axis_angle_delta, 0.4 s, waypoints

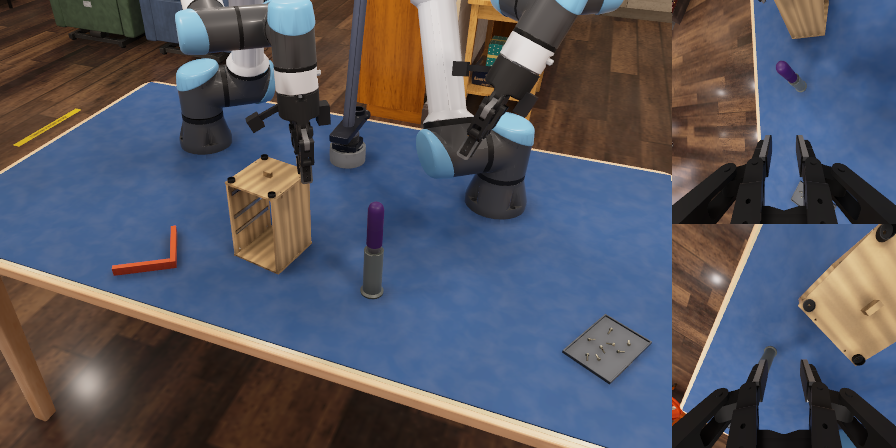R 486 94 268, 8 9 -99, -83 -55 -12, 37. L 437 388 351, 31 -34 -88, -93 6 -35, 28. Camera 1363 506 845, -75 -30 -59, -37 93 0

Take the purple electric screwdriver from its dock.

right position: -0.6 2.7 0.7; rotation: -0.01 -0.19 0.98 25.2; gripper: 4.0
left position: 0.0 0.0 0.0; rotation: -0.17 0.91 -0.37 0.1
